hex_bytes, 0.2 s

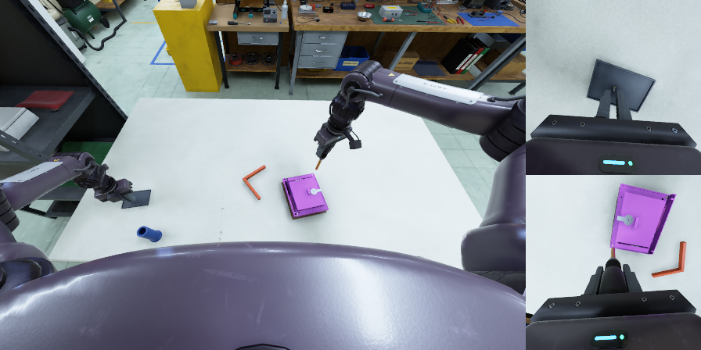R 232 535 410, -2 100 3, -89 0 -46, 34. L -585 728 291, 1 100 0, 92 -1 39, 10. Base. Head 0 60. Camera 756, 0 87 50, 100 0 0

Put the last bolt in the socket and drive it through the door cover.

800800800800800800FFF7F5803860800800800E91800800800800800
